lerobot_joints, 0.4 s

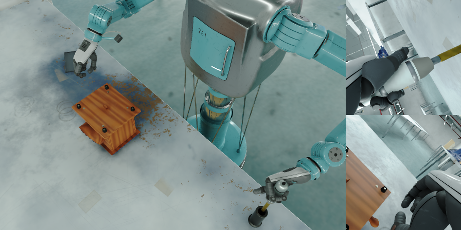R joints 31 45 -20 118 37 -76 26, 516 -268 238, 16 3 -99, 97 18 16, 3, tips 18 34 107, 18 60 108, 6 43 74. L joints -63 64 45 113 10 6 -16, 423 523 245, 81 45 -37, -50 86 -4, 0, tips 66 -95 79, 21 -30 73, 5 -30 60. Torso joints 347. Base. Camera 807 525 1042, -41 -43 -80, -74 68 1
{"right_j1.pos": 30.6, "right_j2.pos": 45.3, "right_j3.pos": -20.4, "right_j4.pos": 118.5, "right_j5.pos": 37.1, "right_j6.pos": -75.6, "right_j7.pos": 25.7, "right_grip.pos": 3, "right_thumb_x.pos": 18.0, "right_thumb_y.pos": 33.8, "right_thumb_z.pos": 106.7, "right_index_x.pos": 18.2, "right_index_y.pos": 60.4, "right_index_z.pos": 108.2, "right_middle_x.pos": 6.1, "right_middle_y.pos": 43.4, "right_middle_z.pos": 74.3, "left_j1.pos": -62.8, "left_j2.pos": 63.7, "left_j3.pos": 45.2, "left_j4.pos": 113.4, "left_j5.pos": 10.2, "left_j6.pos": 5.7, "left_j7.pos": -15.8, "left_grip.pos": 0, "left_thumb_x.pos": 66.1, "left_thumb_y.pos": -95.3, "left_thumb_z.pos": 79.0, "left_index_x.pos": 20.8, "left_index_y.pos": -30.1, "left_index_z.pos": 73.5, "left_middle_x.pos": 4.7, "left_middle_y.pos": -29.5, "left_middle_z.pos": 60.3, "t1.pos": 347.4, "forward.pos": 0.0, "left.pos": 0.0, "turn_left.pos": 0.0}

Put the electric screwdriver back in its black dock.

{"right_j1.pos": 30.5, "right_j2.pos": 45.3, "right_j3.pos": -20.4, "right_j4.pos": 118.5, "right_j5.pos": 37.1, "right_j6.pos": -75.6, "right_j7.pos": 25.8, "right_grip.pos": 4, "right_thumb_x.pos": 18.0, "right_thumb_y.pos": 33.9, "right_thumb_z.pos": 106.7, "right_index_x.pos": 18.1, "right_index_y.pos": 60.0, "right_index_z.pos": 107.8, "right_middle_x.pos": 6.0, "right_middle_y.pos": 43.5, "right_middle_z.pos": 73.9, "left_j1.pos": -59.6, "left_j2.pos": 63.4, "left_j3.pos": 41.4, "left_j4.pos": 111.9, "left_j5.pos": 9.8, "left_j6.pos": 6.3, "left_j7.pos": -16.8, "left_grip.pos": 0, "left_thumb_x.pos": 64.5, "left_thumb_y.pos": -95.8, "left_thumb_z.pos": 79.3, "left_index_x.pos": 21.3, "left_index_y.pos": -30.0, "left_index_z.pos": 66.3, "left_middle_x.pos": 5.2, "left_middle_y.pos": -34.8, "left_middle_z.pos": 56.7, "t1.pos": 347.5, "forward.pos": 0.0, "left.pos": -0.1, "turn_left.pos": 0.0}
